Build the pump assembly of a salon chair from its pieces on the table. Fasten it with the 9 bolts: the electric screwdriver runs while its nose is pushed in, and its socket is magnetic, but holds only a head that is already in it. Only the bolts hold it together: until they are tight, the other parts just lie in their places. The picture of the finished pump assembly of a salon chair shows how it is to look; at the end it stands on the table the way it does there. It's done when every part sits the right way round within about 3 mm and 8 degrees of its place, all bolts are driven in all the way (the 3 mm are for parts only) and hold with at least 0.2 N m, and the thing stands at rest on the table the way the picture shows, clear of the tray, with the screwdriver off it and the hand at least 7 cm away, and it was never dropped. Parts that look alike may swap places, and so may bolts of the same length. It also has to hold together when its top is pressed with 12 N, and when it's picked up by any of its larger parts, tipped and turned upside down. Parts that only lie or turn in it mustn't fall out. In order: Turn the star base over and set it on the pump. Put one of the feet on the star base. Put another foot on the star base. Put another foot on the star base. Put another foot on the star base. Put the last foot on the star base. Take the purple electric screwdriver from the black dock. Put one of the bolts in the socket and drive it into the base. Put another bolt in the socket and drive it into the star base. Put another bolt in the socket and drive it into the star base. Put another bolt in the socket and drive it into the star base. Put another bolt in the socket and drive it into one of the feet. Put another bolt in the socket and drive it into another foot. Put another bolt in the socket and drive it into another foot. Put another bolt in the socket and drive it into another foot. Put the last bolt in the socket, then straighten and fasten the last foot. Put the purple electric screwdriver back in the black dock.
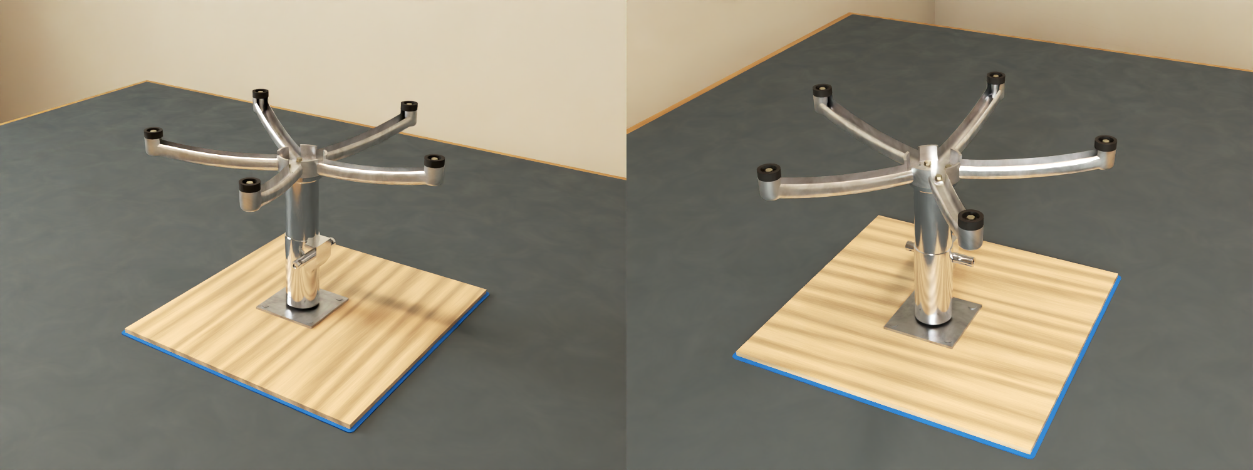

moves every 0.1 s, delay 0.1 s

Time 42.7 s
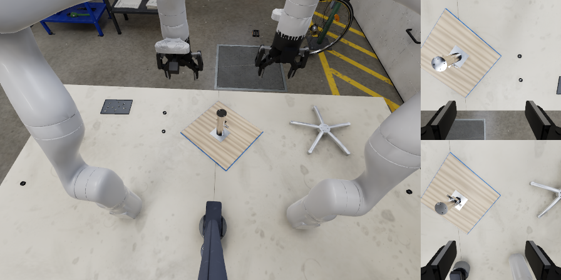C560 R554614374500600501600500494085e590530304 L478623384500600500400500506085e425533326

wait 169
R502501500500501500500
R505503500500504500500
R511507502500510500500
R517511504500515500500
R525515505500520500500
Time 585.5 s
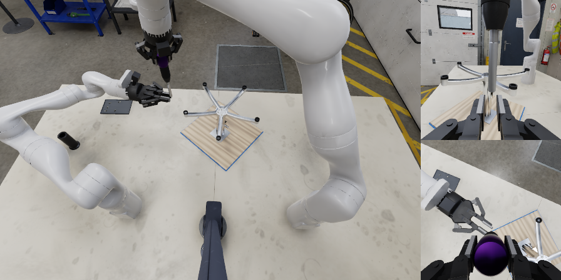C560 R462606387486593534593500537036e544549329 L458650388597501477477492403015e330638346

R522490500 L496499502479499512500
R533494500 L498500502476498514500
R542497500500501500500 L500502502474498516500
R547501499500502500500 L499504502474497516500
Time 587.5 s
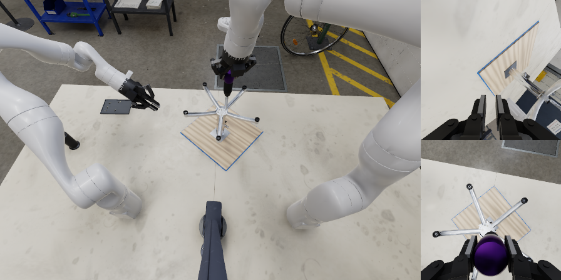C560 R517615377494593537599501513036e582529299 L439673393572565478567440544015e365569355

L480514507483480516494
L479515507483479516500
L478514507484478516500
L478513507485478516500
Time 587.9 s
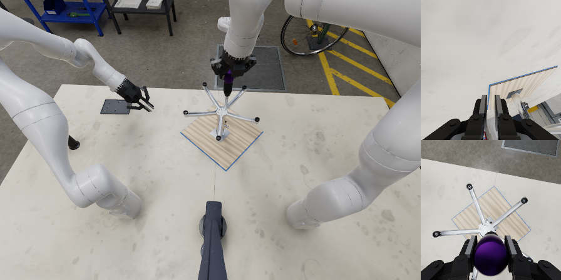C560 R517615377494593537599501514036e582529299 L431679396562576480559472576010e375563357

L476512507486477516500
L477512508487477515500
L476511508488476515500
L477510509489476514500
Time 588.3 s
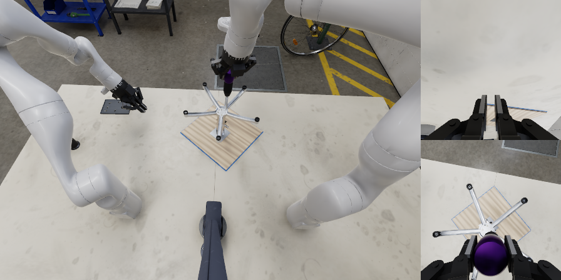C560 R517615377494593537599501514036e582529299 L421684400550585483531500595010e384560359

L476510510490476514503
L476510509491475514500
L476508509492475514500
L475507509493474513496
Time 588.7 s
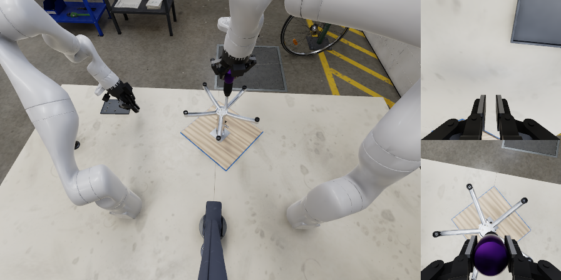C560 R517615377494593537599501513036e582529299 L411688404537592487493517598013e393559362

L474506510494473513500
L473505510495473513500
L474505511496473512500e514500504
L473504511497472511500
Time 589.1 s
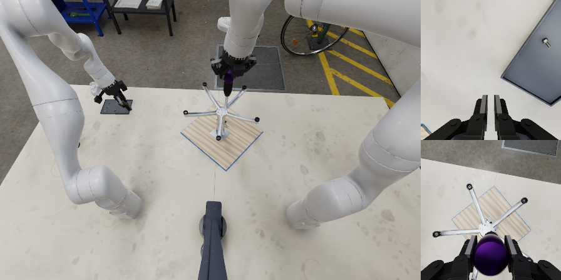C560 R517615377494593537599501514036e582529299 L400690408524597491451520585008e401558364

L473504511498472511500
L472504511499471511500
L474504510500471511500
L476505509501474510500
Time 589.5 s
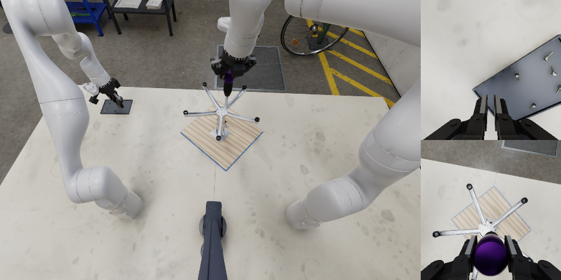C560 R517615377494593537599501514036e582529299 L389692414511599496418511555008e406559366

L481505508501479508500
L486505505501485506500
L491503504501490504500
L495502501500495502500
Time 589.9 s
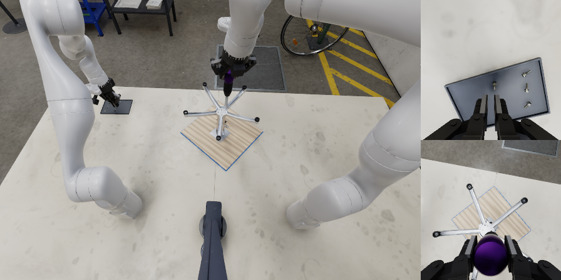C560 R517615377494593537599501514036e582529299 L381694417501600500405501530008e412561369

hold
hold
hold
hold
hold
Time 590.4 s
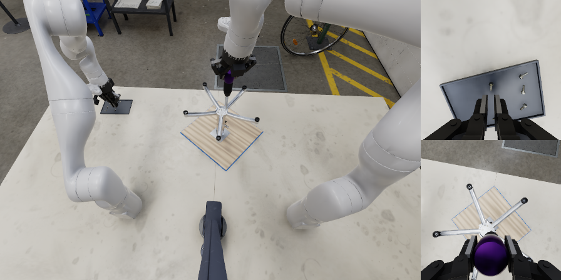C560 R517615377494593537599501514036e582529299 L381694417500600499404500527008e413562370

L500500500
hold
hold
hold
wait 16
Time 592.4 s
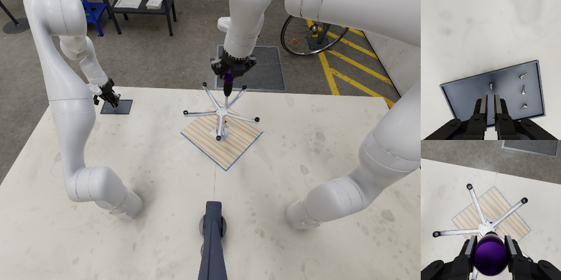C560 R517615377494593537599501514036e582529299 L381694417500600499404500527008e413562370

hold
R500500500
R500501500
R500502500
R500504500
R500505500
